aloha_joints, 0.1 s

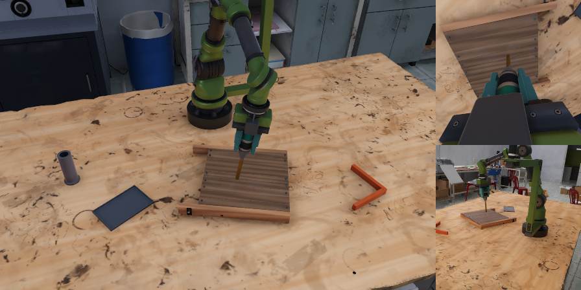R joints -6 19 -6 97 -29 81 3, 404 -18 176, -6 -13 -99, -39 -91 14, 35. Camera 1163 -335 857, -74 23 -64, 30 95 0
[-0.113, 0.329, -0.110, 1.690, -0.498, 1.405, 0.056, 0.38]

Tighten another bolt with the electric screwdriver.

[-0.157, 0.379, -0.071, 1.604, -0.450, 1.421, 0.110, 0.01]
